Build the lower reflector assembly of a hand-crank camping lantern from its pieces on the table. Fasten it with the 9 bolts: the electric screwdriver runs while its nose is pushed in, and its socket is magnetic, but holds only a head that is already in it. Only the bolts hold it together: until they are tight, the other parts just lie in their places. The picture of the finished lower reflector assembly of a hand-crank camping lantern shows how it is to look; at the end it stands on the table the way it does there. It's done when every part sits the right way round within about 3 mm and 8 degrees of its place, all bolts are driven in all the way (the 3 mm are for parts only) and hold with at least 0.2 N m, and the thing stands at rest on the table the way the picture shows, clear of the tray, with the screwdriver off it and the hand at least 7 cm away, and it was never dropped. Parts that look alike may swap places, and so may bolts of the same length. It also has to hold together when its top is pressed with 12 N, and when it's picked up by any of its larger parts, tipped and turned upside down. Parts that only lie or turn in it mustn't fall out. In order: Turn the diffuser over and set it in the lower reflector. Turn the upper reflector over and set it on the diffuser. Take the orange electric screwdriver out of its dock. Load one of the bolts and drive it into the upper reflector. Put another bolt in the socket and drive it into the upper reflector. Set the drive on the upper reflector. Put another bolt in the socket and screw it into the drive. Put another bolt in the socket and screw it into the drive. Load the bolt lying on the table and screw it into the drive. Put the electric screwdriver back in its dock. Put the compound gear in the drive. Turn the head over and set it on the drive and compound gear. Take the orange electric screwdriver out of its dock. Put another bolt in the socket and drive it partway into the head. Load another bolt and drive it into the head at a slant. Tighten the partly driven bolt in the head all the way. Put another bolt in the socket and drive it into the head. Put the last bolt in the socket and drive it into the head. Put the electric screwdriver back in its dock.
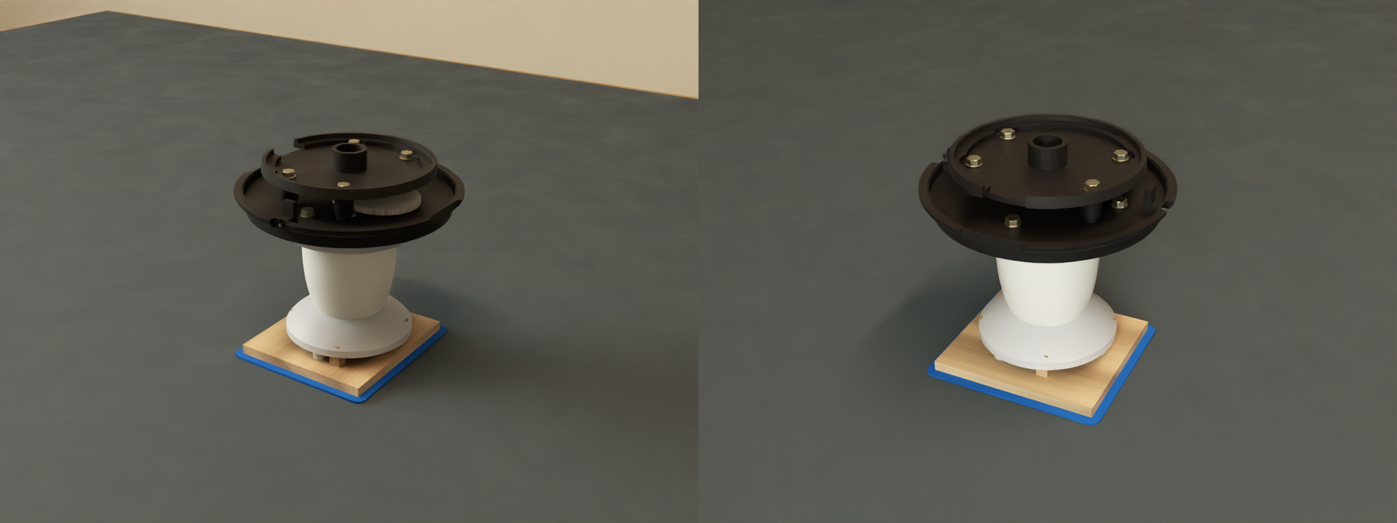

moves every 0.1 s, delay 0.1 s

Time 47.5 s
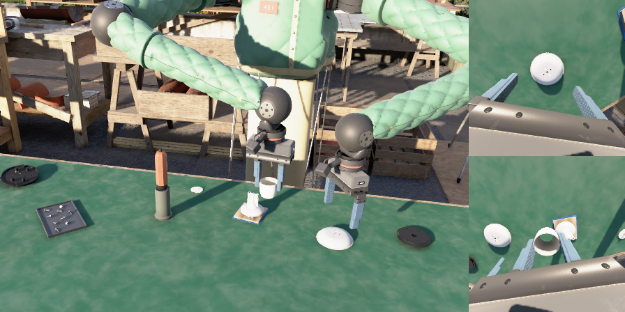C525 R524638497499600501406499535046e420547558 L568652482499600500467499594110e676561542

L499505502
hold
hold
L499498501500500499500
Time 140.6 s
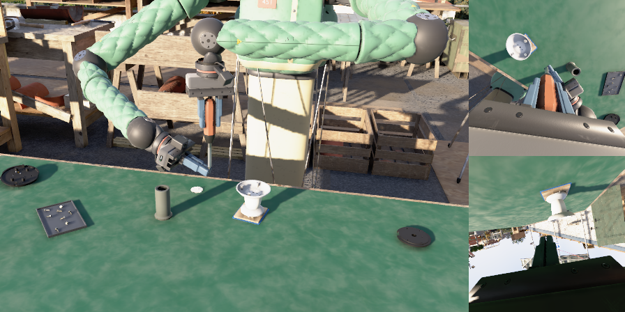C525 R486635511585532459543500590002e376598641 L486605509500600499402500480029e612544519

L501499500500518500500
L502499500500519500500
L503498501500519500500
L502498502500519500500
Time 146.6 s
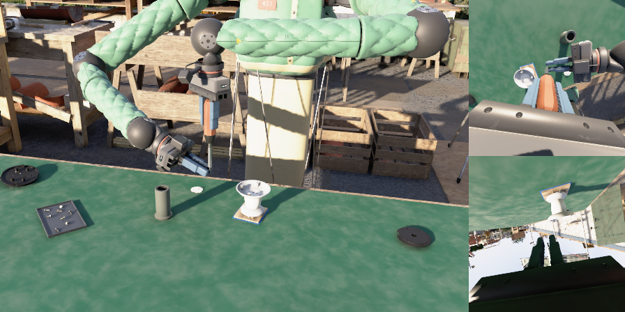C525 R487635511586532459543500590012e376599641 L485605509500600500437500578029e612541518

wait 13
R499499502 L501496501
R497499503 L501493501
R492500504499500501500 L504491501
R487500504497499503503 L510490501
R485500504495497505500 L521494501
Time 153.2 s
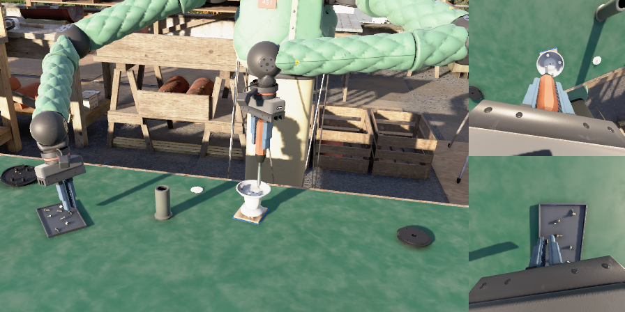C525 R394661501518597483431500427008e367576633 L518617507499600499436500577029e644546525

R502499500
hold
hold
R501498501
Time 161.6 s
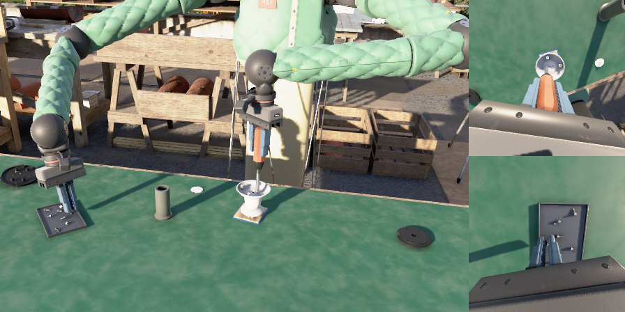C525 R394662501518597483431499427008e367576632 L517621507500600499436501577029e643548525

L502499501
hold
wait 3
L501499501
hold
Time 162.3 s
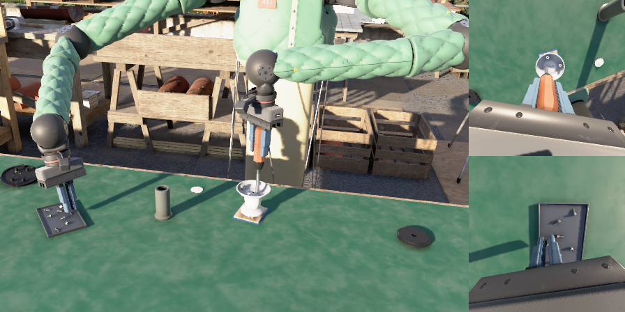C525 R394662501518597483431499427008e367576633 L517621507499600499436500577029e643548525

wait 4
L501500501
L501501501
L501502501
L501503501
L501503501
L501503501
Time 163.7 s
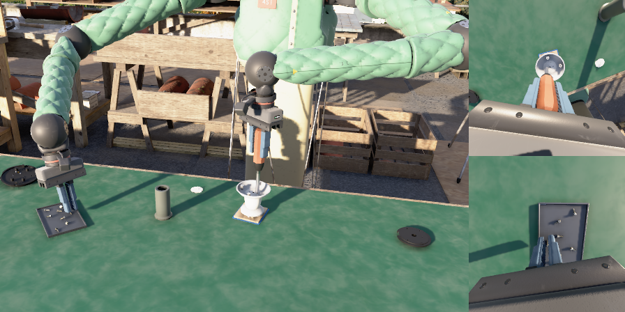C525 R394662501518597483431499427008e367576632 L517622507500600499436500577029e643549525

hold
L501502502
L501502501
hold
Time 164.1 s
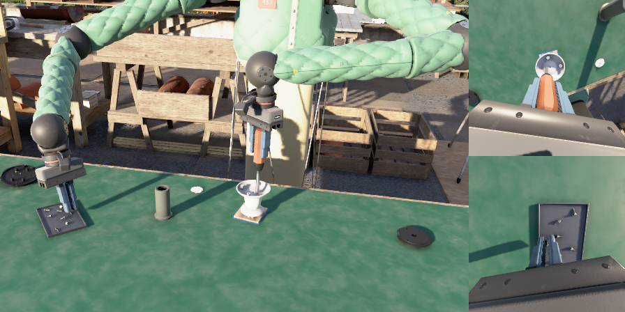C525 R394662501518597483431499427008e367576632 L517622507499600499436500577029e643549525

hold
hold
L501500501
L501499502
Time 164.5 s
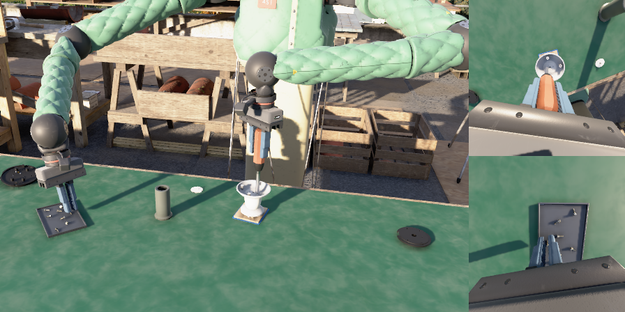C525 R394662501518597483431499427008e367576632 L517622507499600499436500577029e643549525

L501498502
hold
hold
hold
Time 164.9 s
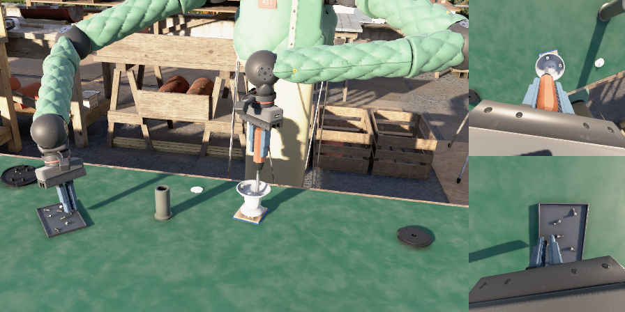C525 R394662501518597483431499427008e367576632 L517622507499600499436501577029e643549525

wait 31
L501499501
hold
hold
hold
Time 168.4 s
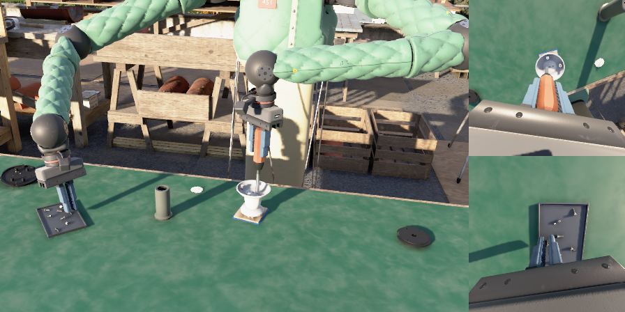C525 R394662501518597483431499427008e367576632 L517622507499600499436500577029e643549525

hold
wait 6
L501500502
L501501501
L502503501
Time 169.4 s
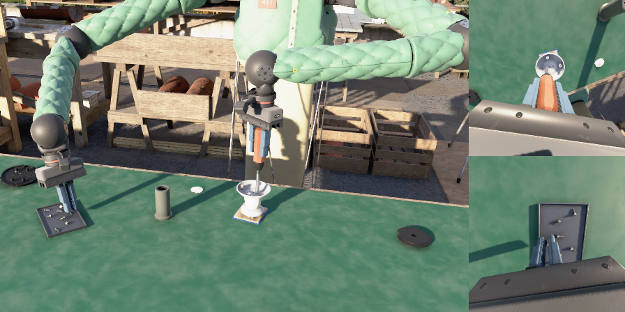C525 R394662501518597483431499427008e367576633 L517622507500600499436501577029e643549525

L502503501e494502498
L502503501
L501503501
hold
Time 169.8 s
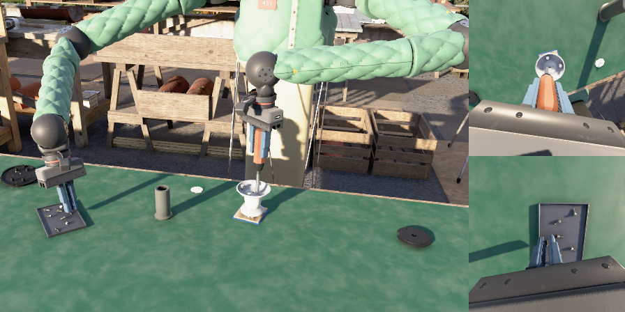C525 R394662501518597483431499427008e367576633 L517623507499600499436500577029e643549525

hold
hold
hold
hold
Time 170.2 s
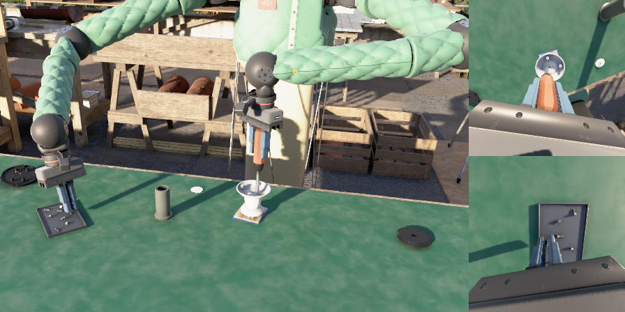C525 R394662501518597483431499427008e367576633 L517623507499600499436500577029e643549525

hold
hold
hold
L501503501
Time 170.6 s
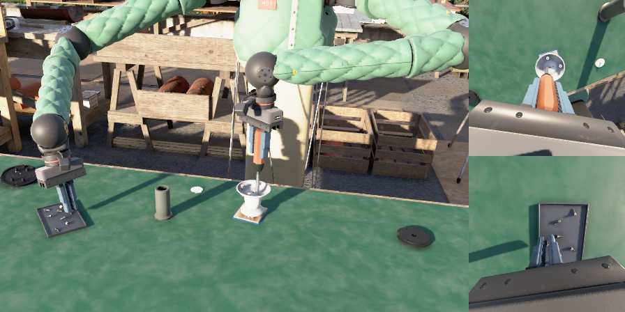C525 R394662501518597483431499427008e367576633 L517623507499600499436500577029e643549525

hold
hold
hold
hold
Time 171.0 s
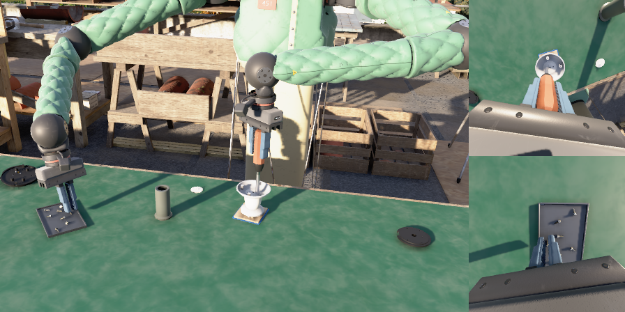C525 R394662501518597483431499427008e367576633 L517623507500600499436500577029e642549525

hold
hold
L502502502
hold
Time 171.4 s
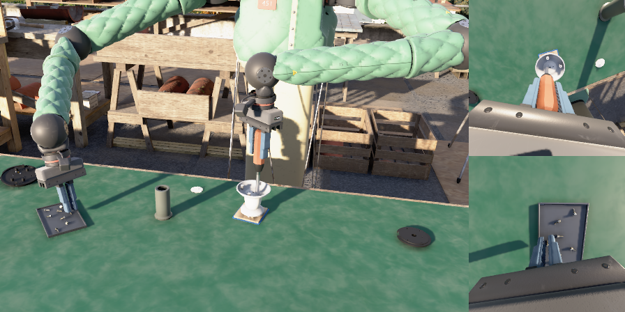C525 R394662501518597483431499427008e367576633 L517623507500600499436500577029e643549525

hold
hold
L501503501
hold
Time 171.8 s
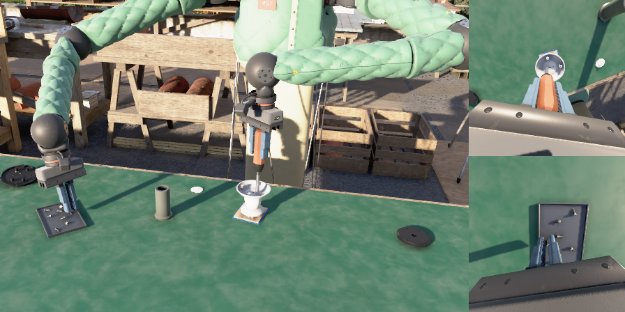C525 R394662501518597483431499427008e367576633 L517623507499600499436500577029e643549525

L502502501
hold
hold
L501501501
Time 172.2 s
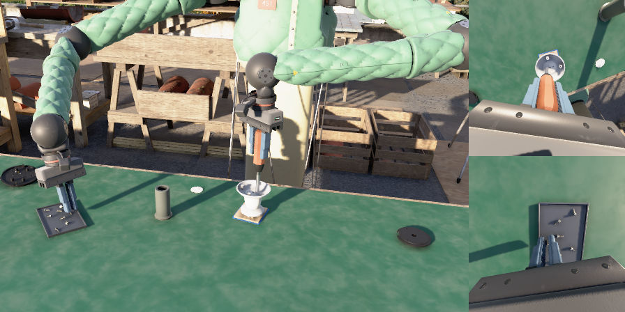C525 R394662501518597483431499427008e367576633 L517623507499600499436500577029e643549525

L501499501
L501498501
hold
L502499501
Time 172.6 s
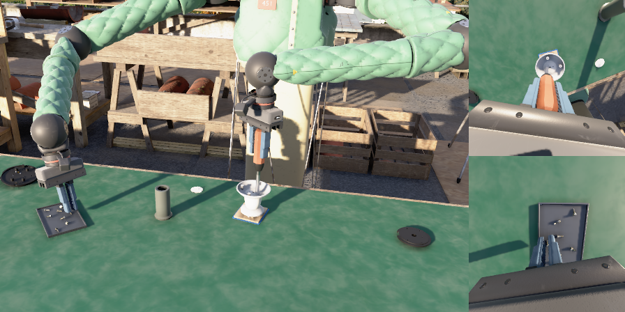C525 R394662501518597483431499427008e367576633 L517622507499600500436500577029e643549525

hold
hold
hold
hold
hold
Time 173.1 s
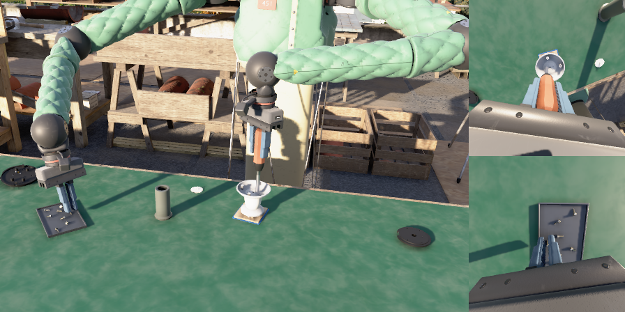C525 R394662501518597483431499427008e367576633 L517622507499600500436500577029e643549525

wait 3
L501500502499500499500
L500500503498500498500
L499500504497500497500
L497500506495500495500
L495500509492500493500
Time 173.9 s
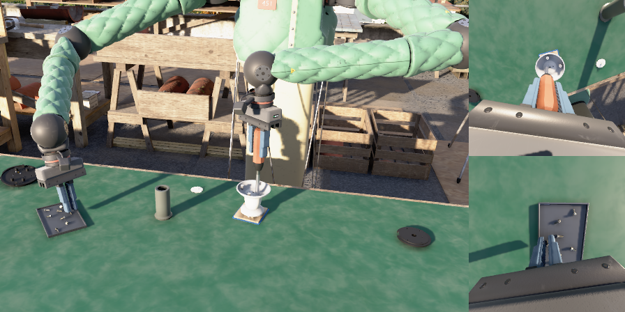C525 R394662501518597483431499427008e367576633 L516622508502600496436505577029e640548524

L493500511489500491500
L492501512488500491500
L492502513488500490500
L493503513488500491500
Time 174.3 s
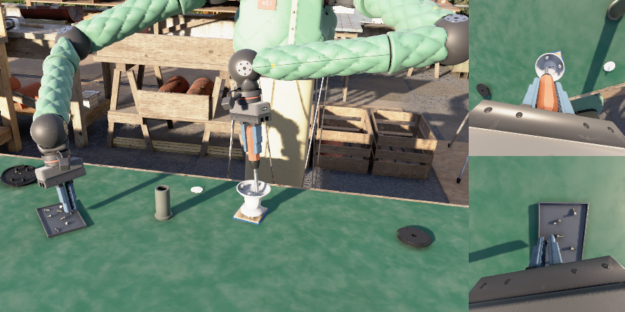C525 R394662501518597483431499427008e367576633 L513623512515597479438526574029e628545520

L493503512489500491500
L494503510491500492500
L495501509492500493500e470497496
L497497507494500496500
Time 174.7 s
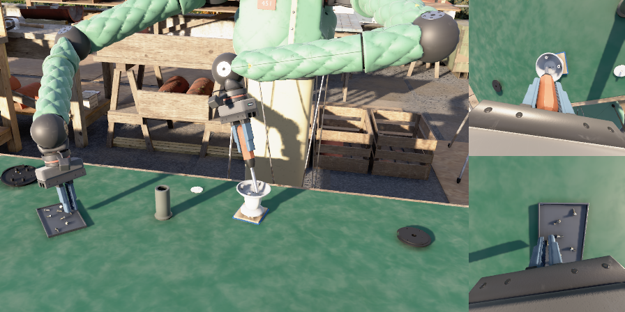C525 R394662501518597483431499427008e367576632 L510625516527589463443546568029e615543518

L498493505497500498500
L499489504499500499500
L499487503
L499489503
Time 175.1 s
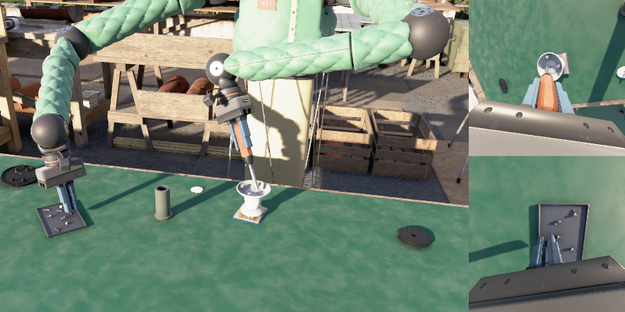C525 R394662501517597483431499427008e367576633 L509622518529587459444550566029e613541518

L499492502
L500494501
hold
hold
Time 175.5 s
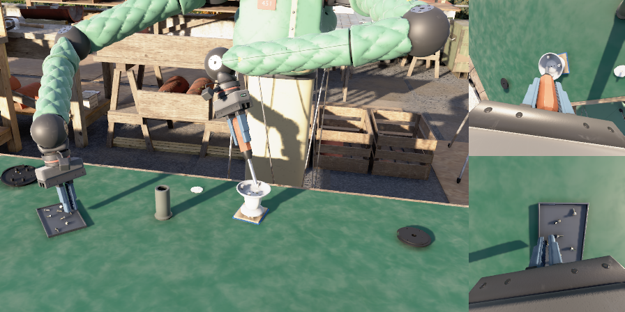C525 R394662501518597483431499427008e367576633 L508620518529587459444550566029e612540518

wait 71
R501499501
R501500501500501501500
R501501501
R501502501500501500500
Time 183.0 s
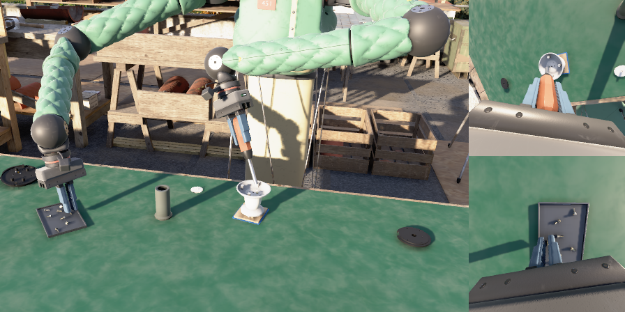C525 R394663501517597483431499428008e367577633 L508620518529587459444550566029e612540518

R501503501
R501503501
R501502501
R501502501
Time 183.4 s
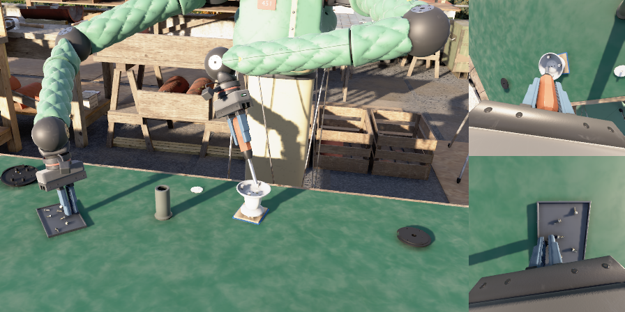C525 R394665501517597483430499428008e367578632 L508620518529587460444550566029e612540518

R501502501
R501498501
hold
hold
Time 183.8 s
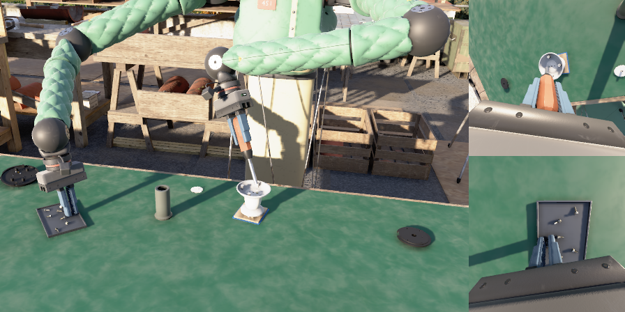C525 R394665501517597483430499428008e367578632 L508620518529587459444550566029e612540518

hold
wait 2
R501498501500500500492
hold
hold
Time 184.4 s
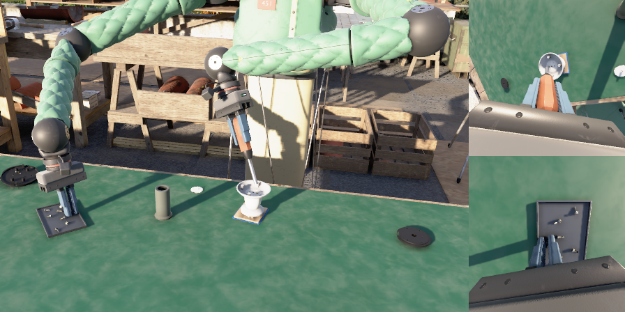C525 R394665501517597483430499428008e367578632 L508620518529587459444550566029e612540518

hold
hold
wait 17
R501495501
R502491501
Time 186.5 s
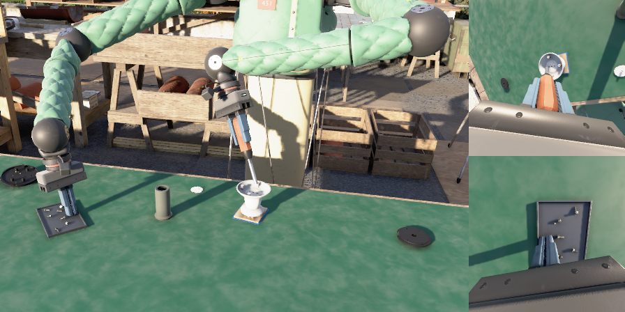C525 R394665501517597483430499428002e367577633 L508620518529587459444550566029e612540518

R504485501500501500500
R506481501502503499500
R511478502504506497500
R517478502506508495500
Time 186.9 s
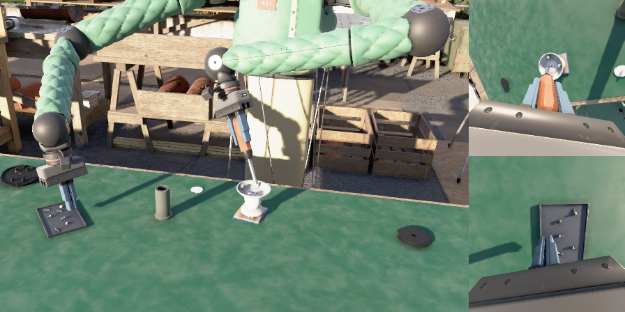C525 R396659501518597484428502431002e366576632 L508620518529587459444550566029e612540518

R522480503508510494500
R526482504509512492500
R527484504510513492500
R527485504510513493500
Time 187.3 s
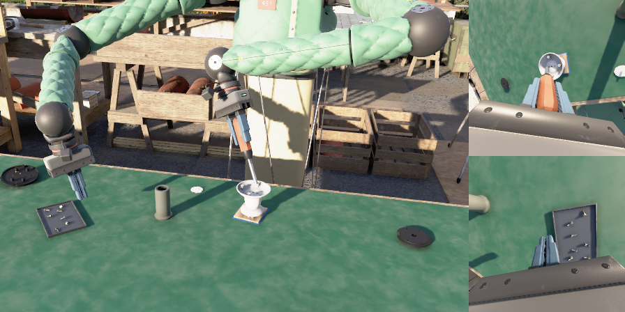C525 R405651503526596492418517445002e368576629 L508620518529587460444550566029e612540518

R528486504510512493500
R527486504511512493500e509504482
R527487503511512494500
R527488503512512494500
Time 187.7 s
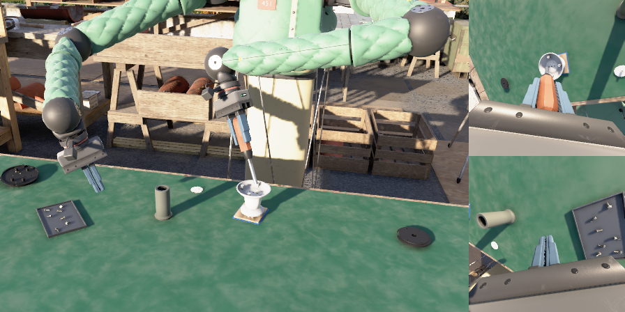C525 R417646504535594501412533465002e369576625 L508620518529587459444550566029e612540518

R527490504512512494500 L500496500500498501500
R526490503512512495500 L499495499500495503500
R527490503512511496500 L497492498500492506500
R527490504513511496500 L496489498501490508500
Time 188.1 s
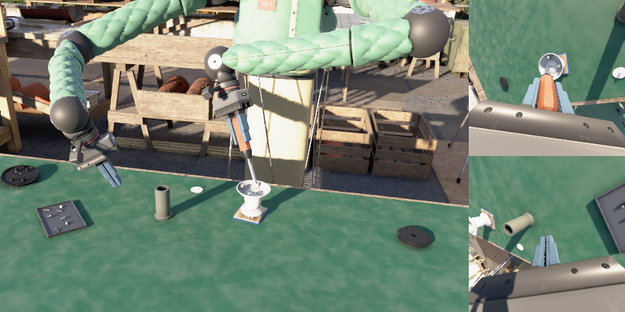C525 R429642505544589511411545489002e373579620 L508619518529588461439548564029e613541518

R527491504513511496500 L495488497501488509500
R527491504513511496500 L494487496501486509500
R526492504514511497500e513505483 L494488496502486509500
R527492504514511497500 L494488495502485509500
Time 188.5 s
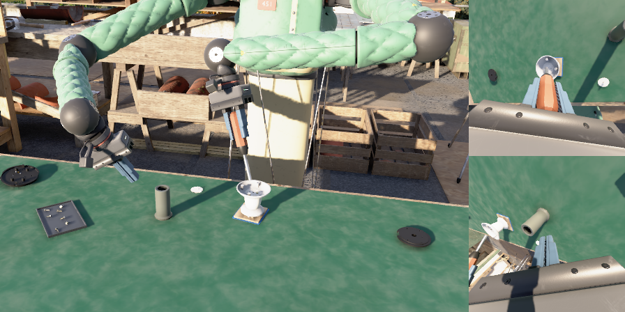C525 R440639507552583520415550514002e376581616 L505614516523592468422537551029e616544519

R526492503514510497500 L494488495502485509500e500506501
R526493504515510497500 L493487495502485509500
R527493504515509498500 L493487495502485508500
R527494504515509499500 L493488495502485508500
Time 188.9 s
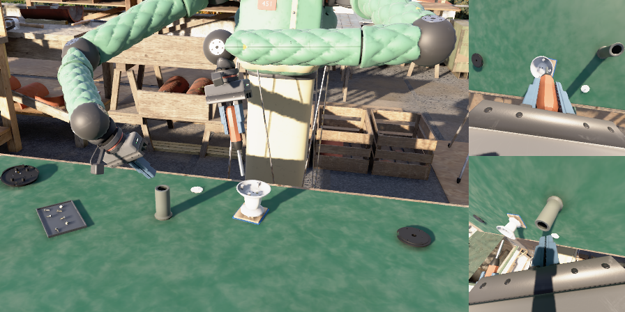C525 R452636508559575529421548538002e380583611 L502610513517596477409524533029e618547519

R527495503515509499500 L494489496503485507500
R527495504516509499500 L495489495503485507500
R527495505516508499500 L494489495504484507500
R527496505516508499500e517506483 L494490496504484507500
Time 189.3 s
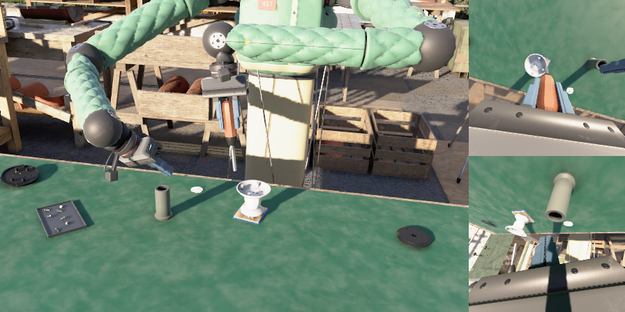C525 R463634509565566538428537558002e385586606 L499606511511598485402513511029e619550520

R527498504516508500500 L494489496504484506500
R526498503516507500500 L494489496504485505500
R526500504516506501500 L494491497504486505500
R526500504516506501500 L493492496504486505500
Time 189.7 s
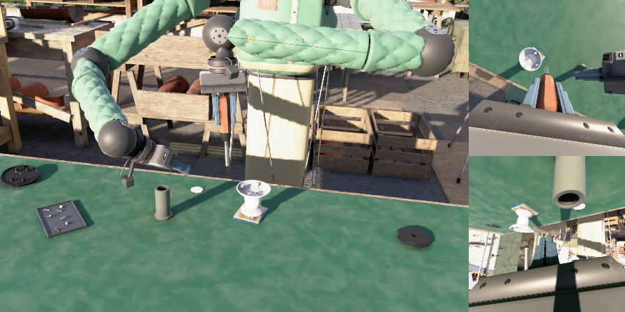C525 R475634510570555546435521573002e390589602 L495602509505600494401504488029e618553521

R524500504515506501500 L492494498503489504500e492505500
R521501503514505501500 L491497500502493503500
R516500502510503501500 L492499501501496502500
R510500502506502500500 L495499502
